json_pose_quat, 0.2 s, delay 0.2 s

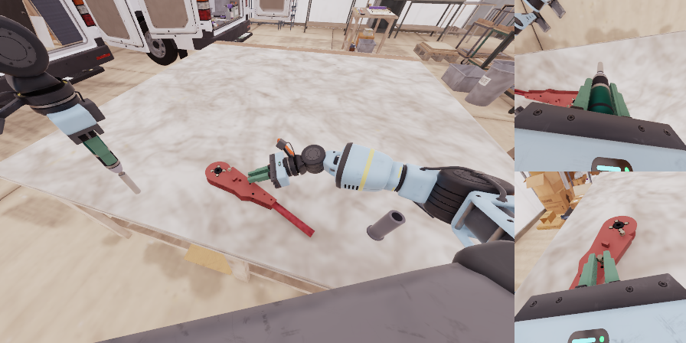R 566 -60 66, 16 90 -40, 98 -18 0, 13. L 541 279 247, 0 0 -100, 74 68 0, 30. Base. Head -10 49. Camera 201 -14 519, 64 -11 -76, -17 -98 0
{"right": {"position": [0.566, -0.060, 0.066], "rotation": [0.350, -0.643, -0.537, -0.419], "gripper": 0.013}, "left": {"position": [0.541, 0.279, 0.247], "rotation": [0.002, -0.403, -0.915, 0.000], "gripper": 0.030}, "base": [0.000, 0.000, 0.000], "head": [-0.176, 0.857]}

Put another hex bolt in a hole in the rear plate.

{"right": {"position": [0.563, -0.059, 0.061], "gripper": 0.000}, "left": {"position": [0.541, 0.279, 0.248], "gripper": 0.000}}
